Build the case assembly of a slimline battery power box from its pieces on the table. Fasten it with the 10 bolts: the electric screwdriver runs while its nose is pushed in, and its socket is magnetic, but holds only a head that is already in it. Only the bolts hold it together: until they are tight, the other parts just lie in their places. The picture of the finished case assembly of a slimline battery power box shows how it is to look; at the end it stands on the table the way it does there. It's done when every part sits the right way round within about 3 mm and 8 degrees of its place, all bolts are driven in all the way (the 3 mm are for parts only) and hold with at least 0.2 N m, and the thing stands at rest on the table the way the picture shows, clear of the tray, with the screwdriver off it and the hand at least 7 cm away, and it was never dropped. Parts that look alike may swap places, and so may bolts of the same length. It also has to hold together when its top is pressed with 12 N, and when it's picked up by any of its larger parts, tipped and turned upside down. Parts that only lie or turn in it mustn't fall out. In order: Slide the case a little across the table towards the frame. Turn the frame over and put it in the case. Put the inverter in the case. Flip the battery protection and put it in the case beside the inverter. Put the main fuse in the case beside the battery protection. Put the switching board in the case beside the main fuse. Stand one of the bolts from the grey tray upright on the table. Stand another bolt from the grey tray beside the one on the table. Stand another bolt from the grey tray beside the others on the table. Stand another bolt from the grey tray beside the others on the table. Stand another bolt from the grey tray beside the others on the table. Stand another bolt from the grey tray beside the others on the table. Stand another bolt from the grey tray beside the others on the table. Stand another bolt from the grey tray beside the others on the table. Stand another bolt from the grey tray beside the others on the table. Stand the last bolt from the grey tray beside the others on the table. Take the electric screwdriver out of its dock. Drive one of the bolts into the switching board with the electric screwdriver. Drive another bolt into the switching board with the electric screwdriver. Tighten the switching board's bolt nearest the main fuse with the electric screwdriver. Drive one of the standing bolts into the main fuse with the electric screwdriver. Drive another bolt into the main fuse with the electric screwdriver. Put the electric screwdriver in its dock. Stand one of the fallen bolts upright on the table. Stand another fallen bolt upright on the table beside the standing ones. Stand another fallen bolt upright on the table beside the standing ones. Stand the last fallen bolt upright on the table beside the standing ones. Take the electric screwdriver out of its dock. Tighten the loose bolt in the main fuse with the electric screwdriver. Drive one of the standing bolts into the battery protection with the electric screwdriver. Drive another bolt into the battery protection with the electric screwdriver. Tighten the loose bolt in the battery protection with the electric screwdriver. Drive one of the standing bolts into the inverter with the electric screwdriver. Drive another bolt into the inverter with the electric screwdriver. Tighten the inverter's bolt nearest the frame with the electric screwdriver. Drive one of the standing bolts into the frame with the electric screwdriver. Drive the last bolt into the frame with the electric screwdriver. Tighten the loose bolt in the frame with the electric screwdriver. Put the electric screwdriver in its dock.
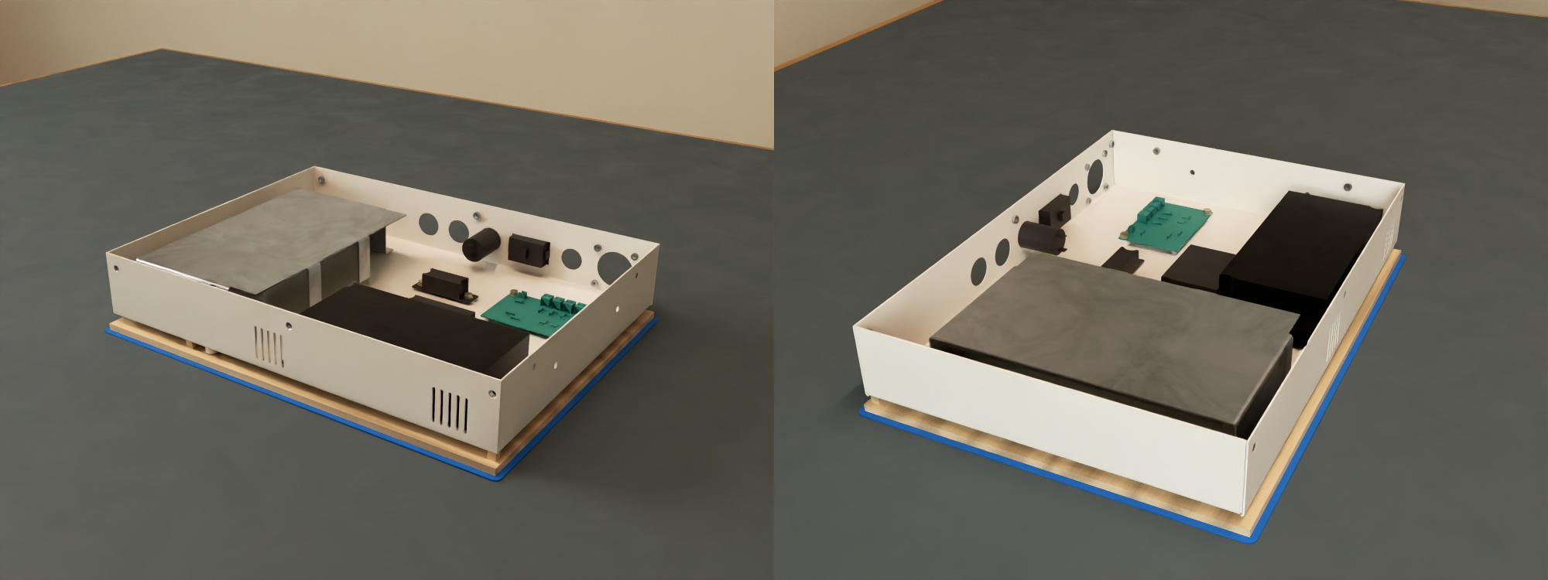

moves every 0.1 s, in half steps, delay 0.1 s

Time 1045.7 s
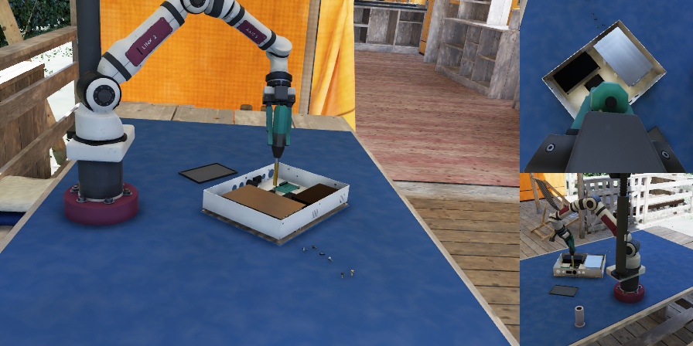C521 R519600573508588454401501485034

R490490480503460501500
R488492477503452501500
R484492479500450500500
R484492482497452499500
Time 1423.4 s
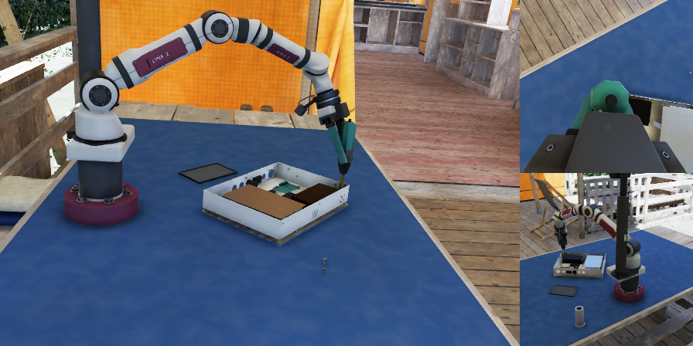C521 R564607569540588474446500416034

hold
hold
hold
hold
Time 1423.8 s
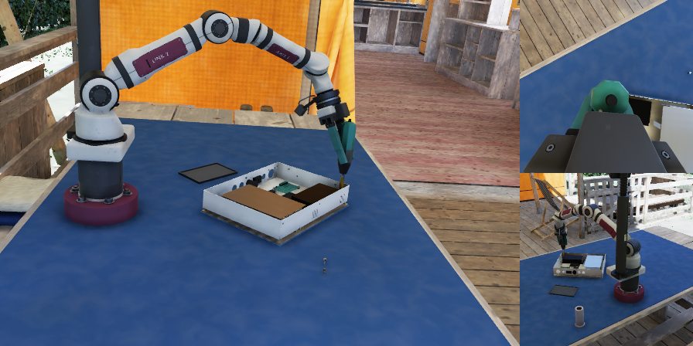C521 R564607569540588474446500416034

hold
hold
hold
hold
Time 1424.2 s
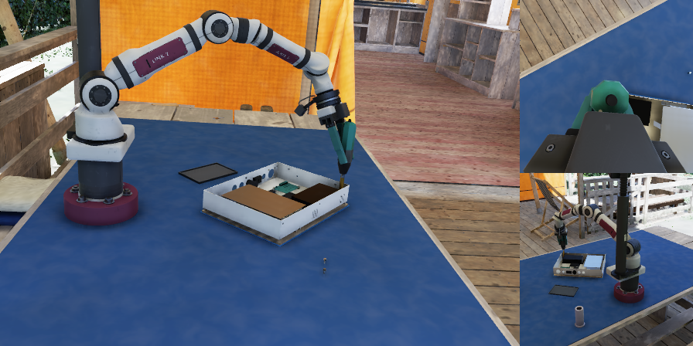C521 R564607569540588474446500416034

hold
hold
hold
hold
